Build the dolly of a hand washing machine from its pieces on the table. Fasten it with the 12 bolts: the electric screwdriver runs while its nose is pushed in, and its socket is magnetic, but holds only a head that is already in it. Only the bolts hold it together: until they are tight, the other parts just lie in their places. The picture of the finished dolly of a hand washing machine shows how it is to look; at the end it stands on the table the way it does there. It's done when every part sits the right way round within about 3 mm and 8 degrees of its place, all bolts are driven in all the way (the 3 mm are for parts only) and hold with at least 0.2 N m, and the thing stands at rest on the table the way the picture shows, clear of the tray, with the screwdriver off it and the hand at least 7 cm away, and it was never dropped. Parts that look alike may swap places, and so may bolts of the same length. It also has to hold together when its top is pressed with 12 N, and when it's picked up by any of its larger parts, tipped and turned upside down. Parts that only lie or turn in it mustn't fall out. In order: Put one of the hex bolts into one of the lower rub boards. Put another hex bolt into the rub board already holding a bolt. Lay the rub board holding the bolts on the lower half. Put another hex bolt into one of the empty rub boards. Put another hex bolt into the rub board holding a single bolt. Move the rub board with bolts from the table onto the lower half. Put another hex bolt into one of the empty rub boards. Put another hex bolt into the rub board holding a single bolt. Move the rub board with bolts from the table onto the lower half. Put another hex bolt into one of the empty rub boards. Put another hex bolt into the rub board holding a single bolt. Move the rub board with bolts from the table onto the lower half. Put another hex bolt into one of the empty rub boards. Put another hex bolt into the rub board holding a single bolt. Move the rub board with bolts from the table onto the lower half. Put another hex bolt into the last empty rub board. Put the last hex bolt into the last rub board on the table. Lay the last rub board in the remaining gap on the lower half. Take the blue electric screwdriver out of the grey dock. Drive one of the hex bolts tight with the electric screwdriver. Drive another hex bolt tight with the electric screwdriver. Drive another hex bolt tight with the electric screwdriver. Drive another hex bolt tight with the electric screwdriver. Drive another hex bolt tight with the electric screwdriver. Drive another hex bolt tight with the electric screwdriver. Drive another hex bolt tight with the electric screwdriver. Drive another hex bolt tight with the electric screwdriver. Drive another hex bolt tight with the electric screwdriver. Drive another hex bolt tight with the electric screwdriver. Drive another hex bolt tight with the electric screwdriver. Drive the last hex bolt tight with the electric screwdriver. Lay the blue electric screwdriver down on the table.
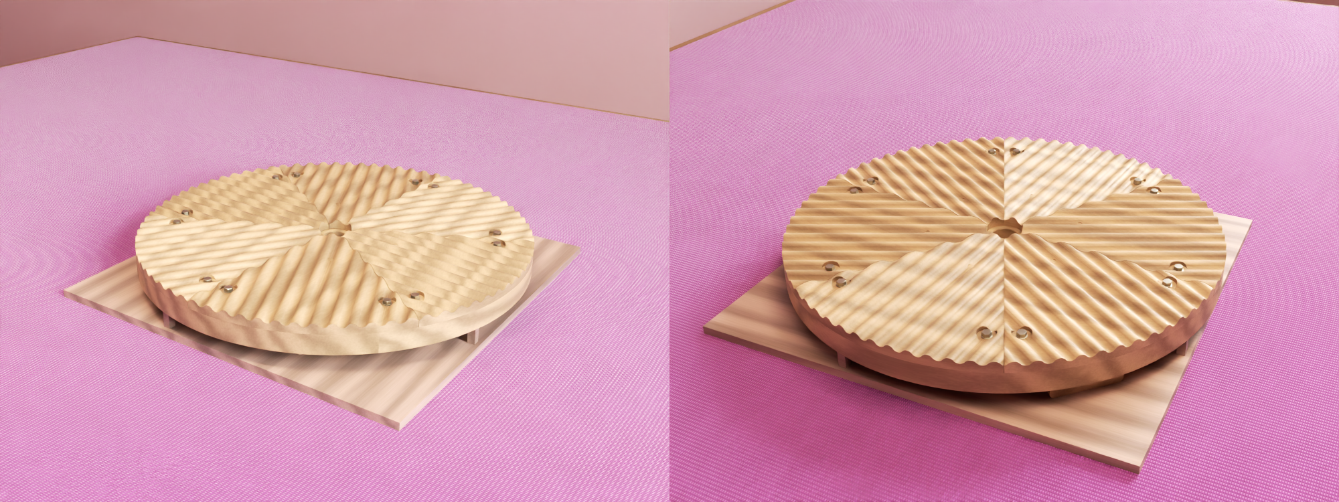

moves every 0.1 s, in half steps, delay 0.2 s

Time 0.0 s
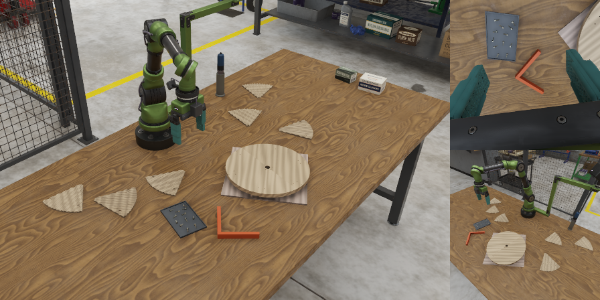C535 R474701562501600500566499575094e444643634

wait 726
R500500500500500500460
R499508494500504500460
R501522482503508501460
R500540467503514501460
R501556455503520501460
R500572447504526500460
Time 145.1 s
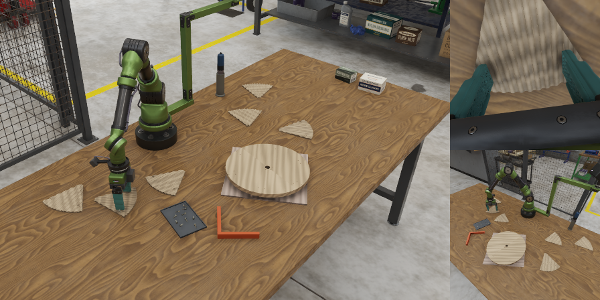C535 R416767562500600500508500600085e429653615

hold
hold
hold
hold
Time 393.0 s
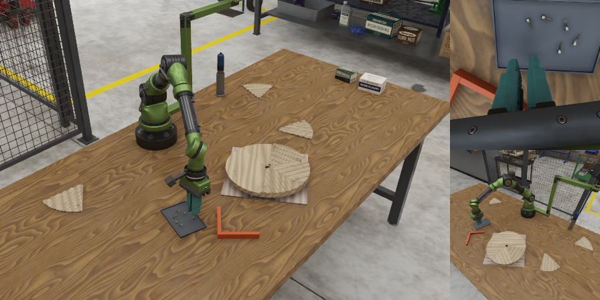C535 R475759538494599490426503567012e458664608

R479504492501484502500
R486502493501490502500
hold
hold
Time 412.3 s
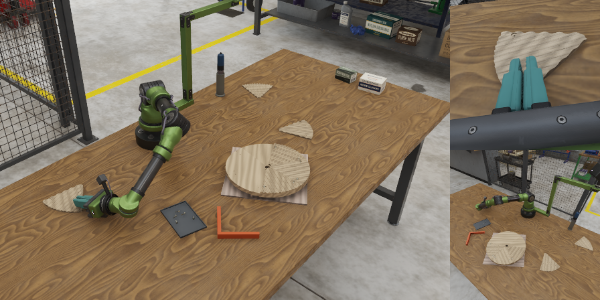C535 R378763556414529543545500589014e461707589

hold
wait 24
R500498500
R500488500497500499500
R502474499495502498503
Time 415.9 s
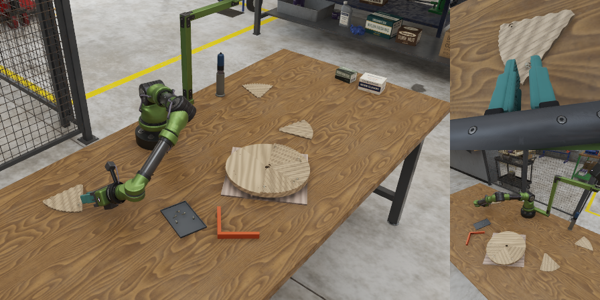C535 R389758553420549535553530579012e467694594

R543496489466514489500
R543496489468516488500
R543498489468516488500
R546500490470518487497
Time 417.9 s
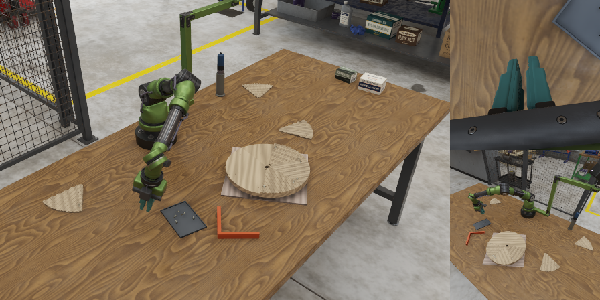C535 R441758542483597516593521471012e470677605

R554506497501532482500
R551506496502532481500
R545506497503530483500
R539504498503526488500
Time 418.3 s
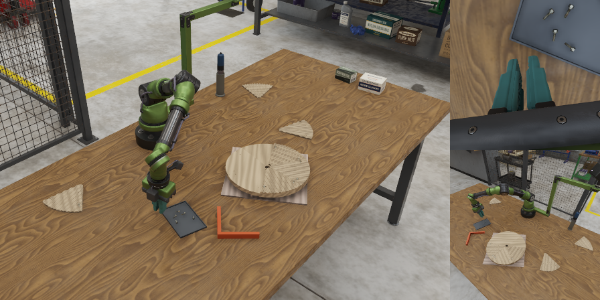C535 R453760542500598518586509449012e469678604

R530502497505518491500
R522502499504512494500
hold
R503500501499502498500
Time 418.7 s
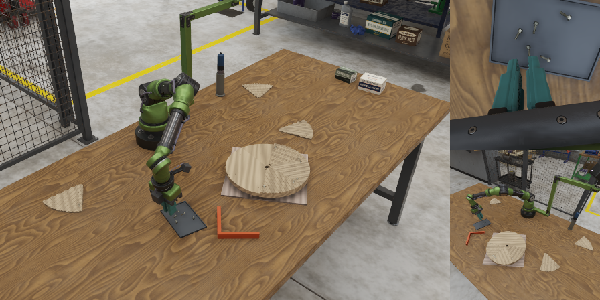C535 R459760541510598520577505437012e469679602

R500500500
hold
hold
hold
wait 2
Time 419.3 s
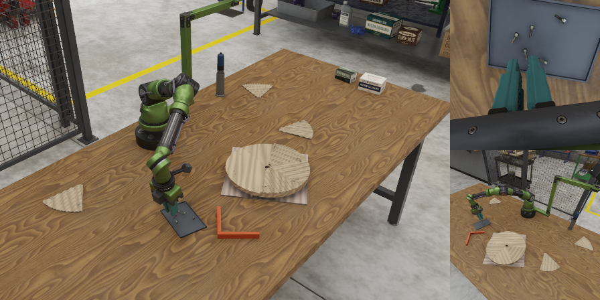C535 R460760541511598519577504436012e469679602

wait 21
R501502502
R509510509
R516516517500502500500e520504510
R519520522
R516522519
R510518513
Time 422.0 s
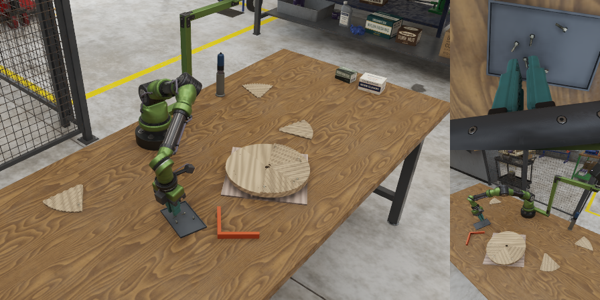C535 R463763544511598519576504436012e472679604

R504516505
R501512502
R500508500
R500506500
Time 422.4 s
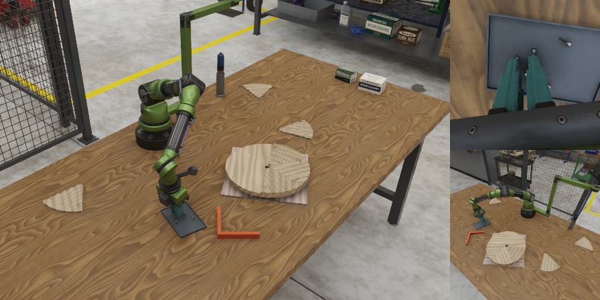C535 R464767546511598519576504436012e474680605

R499506498
hold
hold
hold
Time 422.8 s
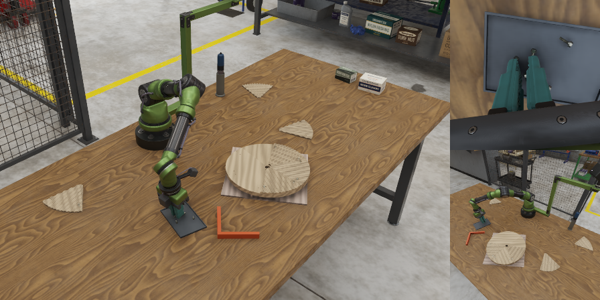C535 R464768545511598519576504436012e474681605

hold
hold
hold
hold
hold
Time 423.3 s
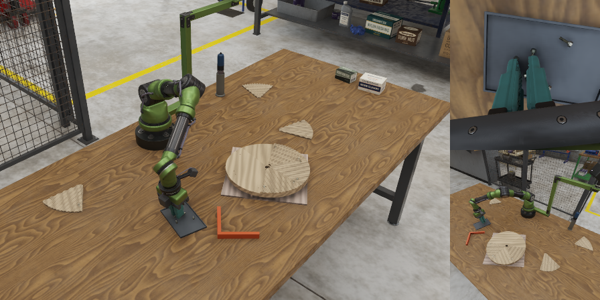C535 R464768545511598519576504436012e474681605

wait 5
R500502500500502500497
hold
R501502502500500500500
hold
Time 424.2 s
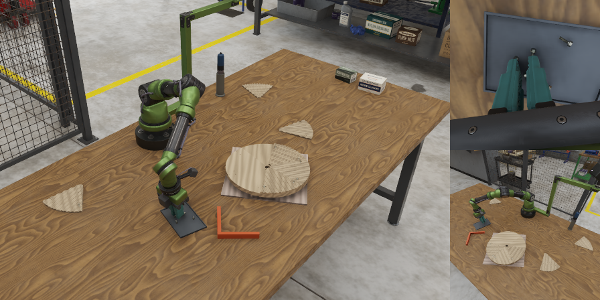C535 R464768545511598519576504435011e474681604

R500502500500500500497
hold
hold
hold
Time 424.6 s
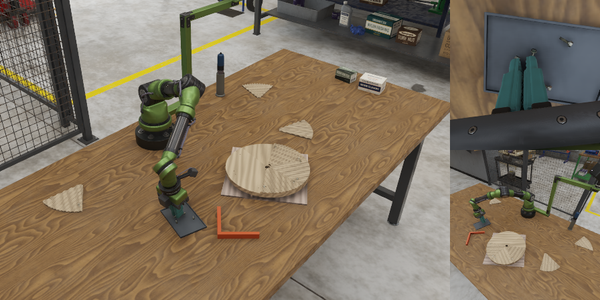C535 R464768546511598519576504435007e474681604

hold
hold
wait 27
R500500500
R500488500
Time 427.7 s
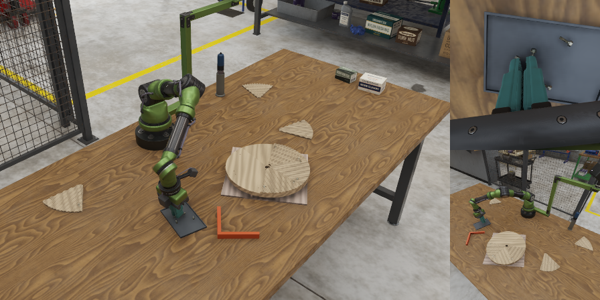C535 R464768546511598519576504435007e474681604

R498474501497504499500
R489470501495514498500
R478476499493522494500
R467486500490530493500
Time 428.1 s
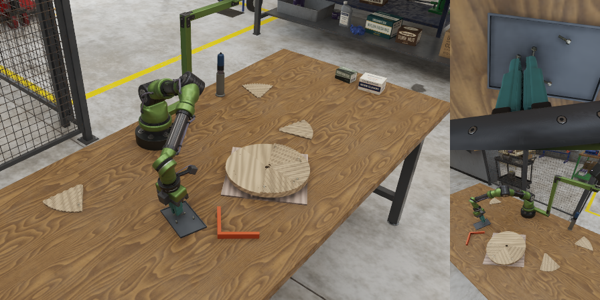C535 R463763546512598517573503432007e473678606

R459492501490534493500
R457494502490534492500
R456494500490534492500
R458494500490534492500e491486504
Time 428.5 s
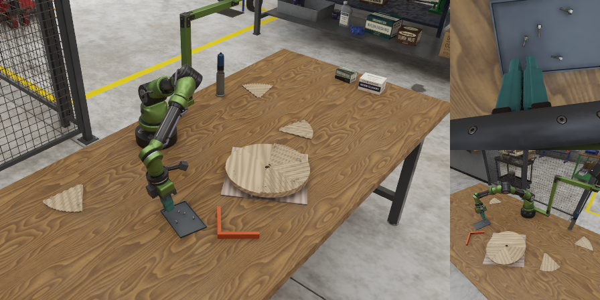C535 R455761546521598506555494417007e470673608

R458496500490534492500
R456494500490534492500
R455494499491534491500
R456494500490534489500
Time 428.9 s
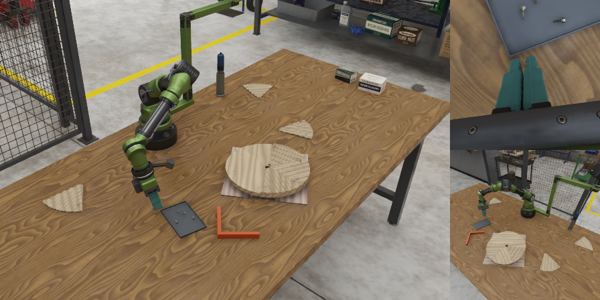C535 R445760546527596492531484406007e468669609

R456494500490534489500
R455494503490534489500
R455496503490532489500
R455496503489532490500
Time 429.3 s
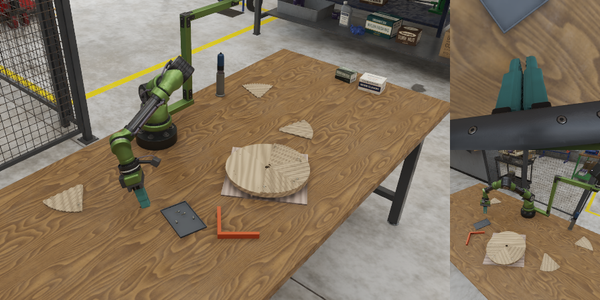C535 R436759546531593478505476403007e464667609

R454496501490534489500e487496495
R455496503490534489500
R453496504490532487500
R453496504490532487500
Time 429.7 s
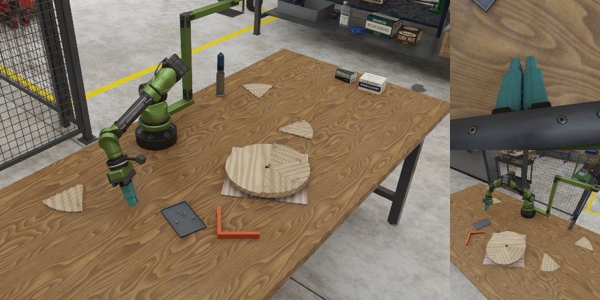C535 R426758547531588463478469407007e460665608

R454498506490532487500
R454498506489532485500
R452498505489532485500
R452498505489532485500
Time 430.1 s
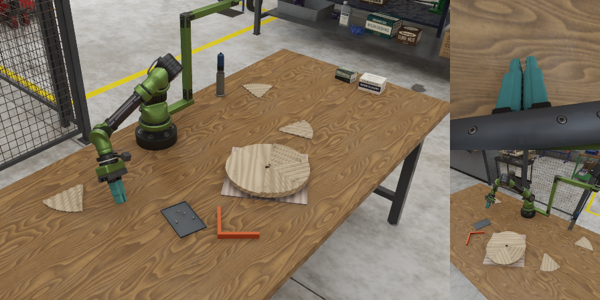C535 R416757548529581449454465418007e454664607

R452498505487530486500
R452500507487530486500
R453500508488530484500
R451500509488530484500e472512482
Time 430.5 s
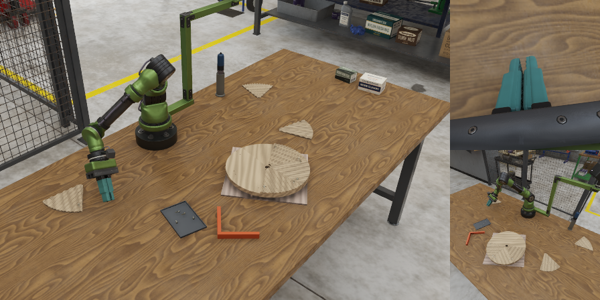C535 R405757549524573436433465435007e448665604

R449498508486530484500
R449500508486530484500
R450500510485530483500
R450500510484528483500
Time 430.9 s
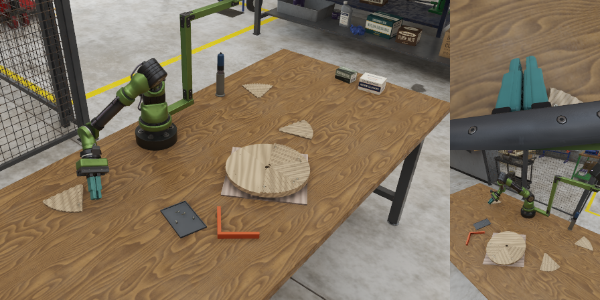C535 R394756551517563424416469455007e441667601

R450500510484528483500
R449502513484528483500
R449500513483528482500
R447500514483528482500
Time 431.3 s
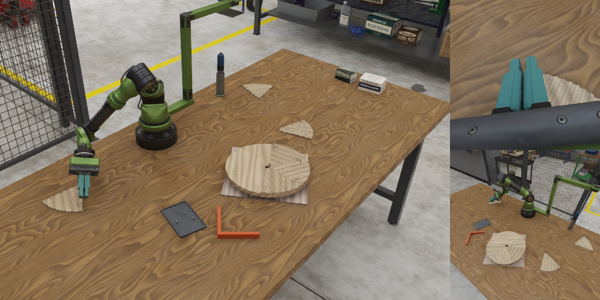C535 R383757553507551415405476478007e432670598

R447500514483526482500
R449502513481524482500
R450502512482524484500e468534484
R455502512483522486500e485544478
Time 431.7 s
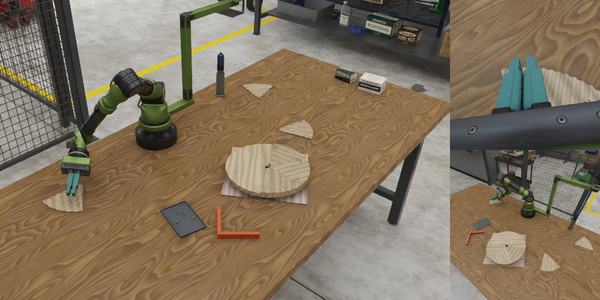C535 R372757556496539408401488499007e422674596

R461502511485518487500e492544477
R471500509489514490500e494536483
R480500505490510493500e499526487
R490500502
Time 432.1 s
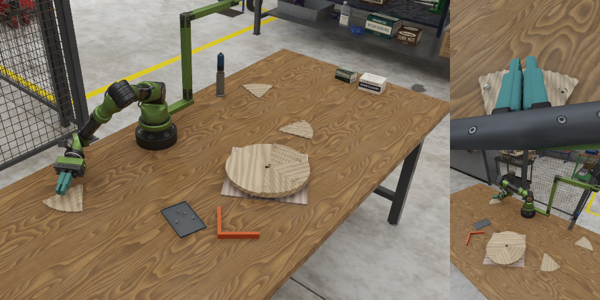C535 R363757559486529405401498514007e419683592

hold
R500500500
hold
hold
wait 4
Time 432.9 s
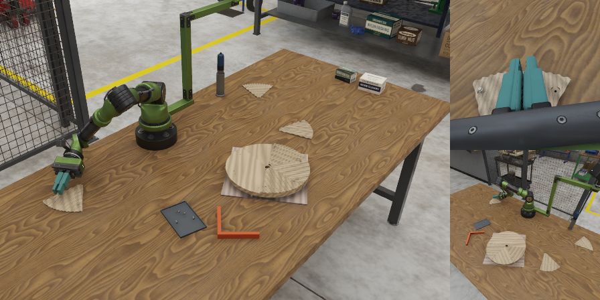C535 R362757559485527405401500516007e419685591

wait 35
R498500501
R486506502e500524491
R474512505e499546483
R468516506e496554482
R466516507e491554485
R474516505e494546487
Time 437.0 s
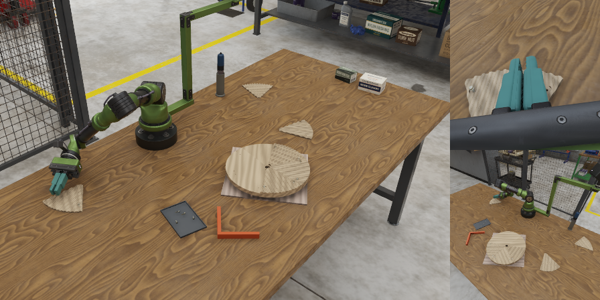C535 R357759560485527405401500516007e418692588

R485514505e498536492
R494510501e506528493
R498508501
R500506500e505514497
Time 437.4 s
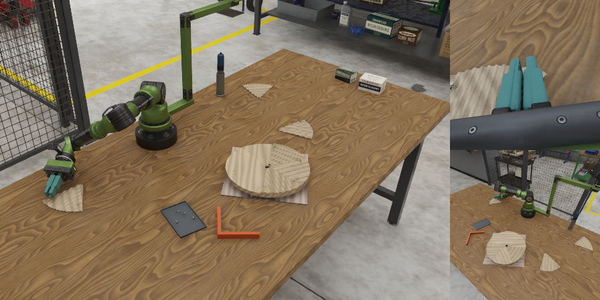C535 R353762561485527405401500516007e418701586

R500506500
R502504499
R500504500
hold
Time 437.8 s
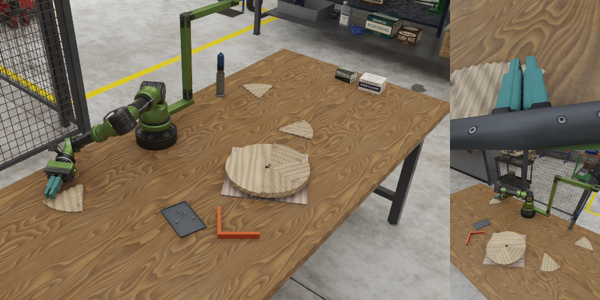C535 R353763561485527405401500516007e418703586

R500504500
hold
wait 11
R499504498
hold
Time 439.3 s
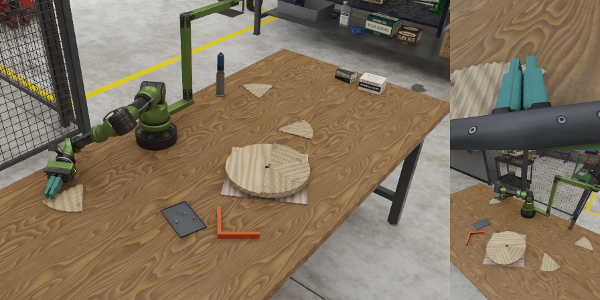C535 R353763561485527405401500516007e418703586

hold
R501504497
hold
R502504499
hold
R502506499
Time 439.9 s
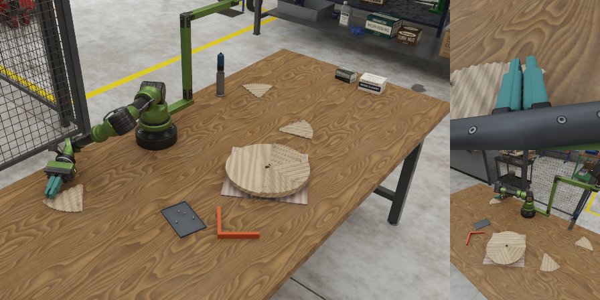C535 R353763561485527405401500516007e418703586

hold
hold
hold
hold
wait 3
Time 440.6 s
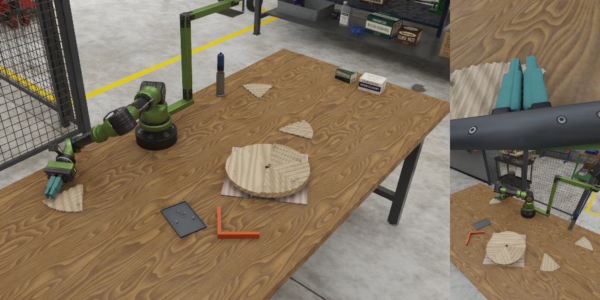C535 R353763561485527405401500516007e418703586

R497500499
R497498499
hold
R501498497
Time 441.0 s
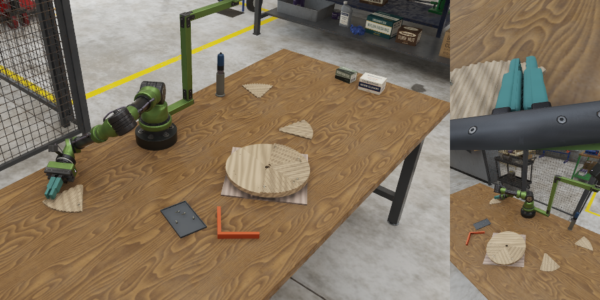C535 R353764561485527405401500516007e418703586

hold
R502500499
R503500503
R502500504
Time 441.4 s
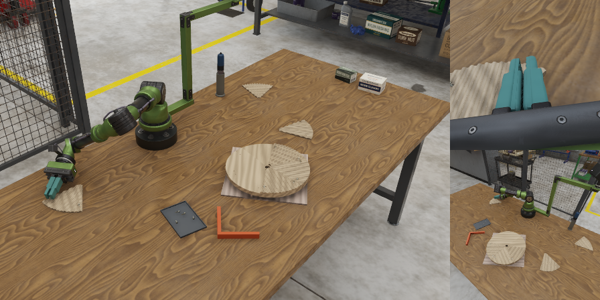C535 R353763561485527405401500516007e418702586

R499500503
hold
R496500502
R496500500
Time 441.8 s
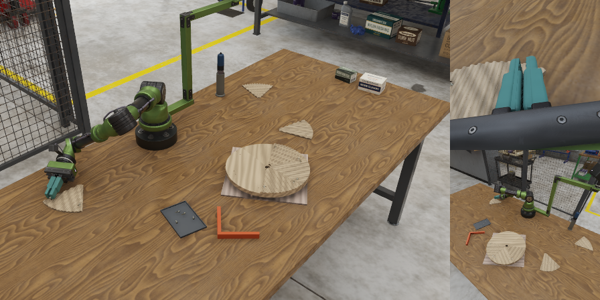C535 R354763561485527405401500516007e418702586

hold
R499500498
R500500496
R503500497
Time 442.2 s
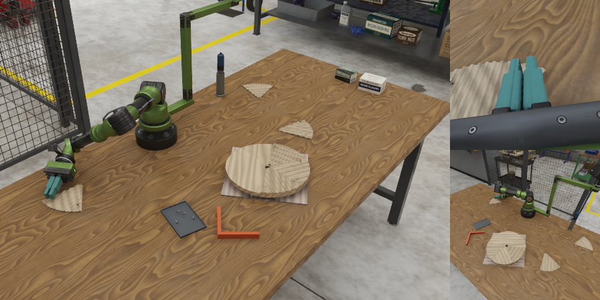C535 R353763561485527405401500516007e418703586

R505500497
R504500500
R503500503
R500500504
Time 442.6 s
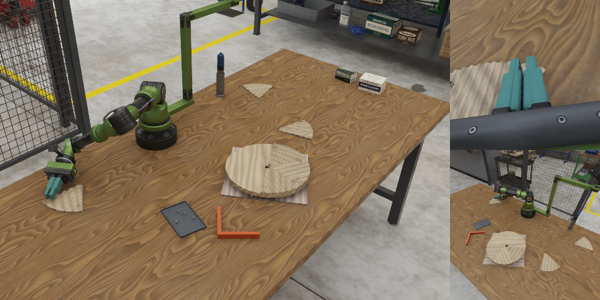C535 R354763561485527405401500516007e418702586

hold
R497500503
R496500502
R496500500
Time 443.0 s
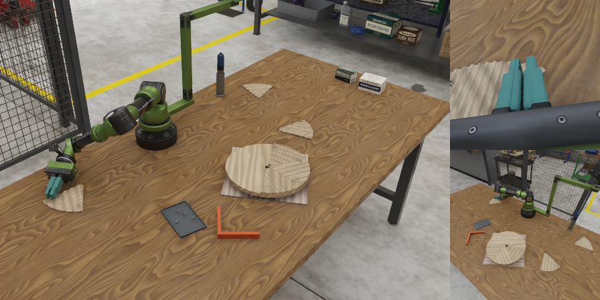C535 R354763561485527405401500516007e418702586

R497502499
hold
R502502499
hold
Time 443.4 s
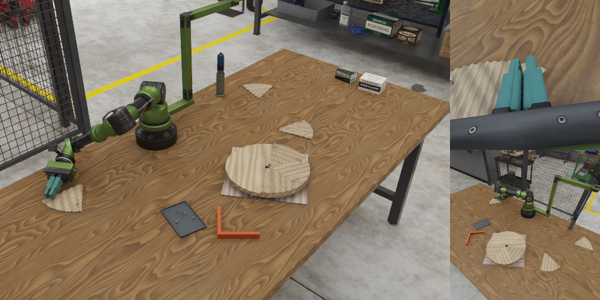C535 R353763561485527405401500516007e417703586

hold
hold
hold
hold
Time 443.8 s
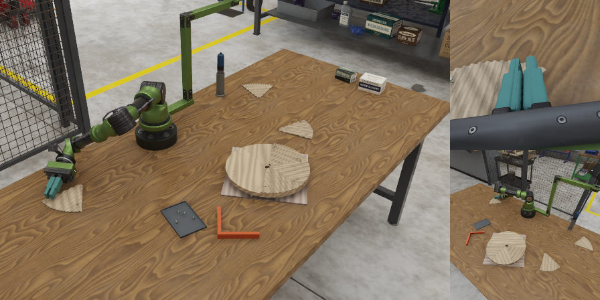C535 R353764561485527405401500516007e418703586

hold
hold
R500502500
hold
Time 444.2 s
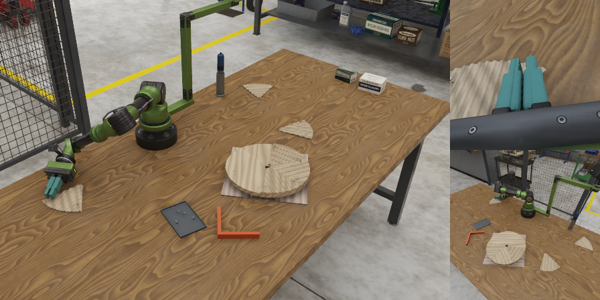C535 R353764561485527405401500516007e418703586

R500504500500500500507
hold
hold
R499500498
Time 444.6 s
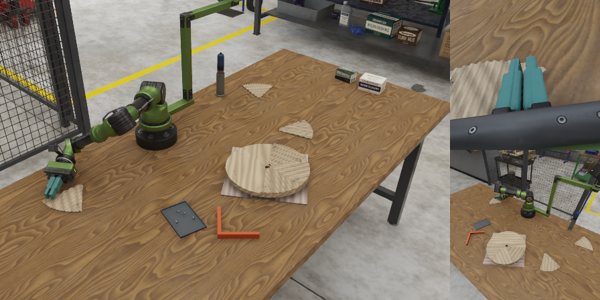C535 R353764561485527405401500516011e417703586

hold
hold
hold
hold
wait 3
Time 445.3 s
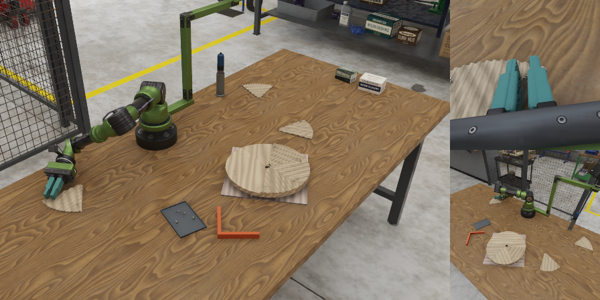C535 R353764561485527405401500516014e418703586

hold
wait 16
R500498500
R500488500501500502500
R500478500504498505500e513488500
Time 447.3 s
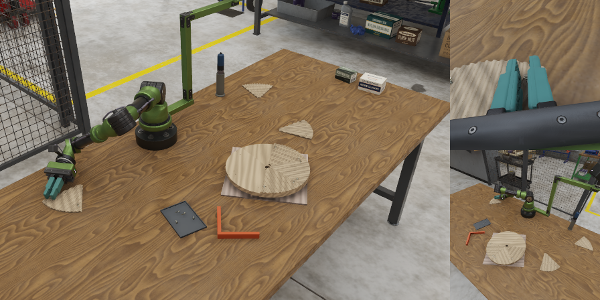C535 R353764561485527405401500516014e418703586

R502482499510494513500
R503490501514492520540
R503492501516488526540
R500494500520486528540
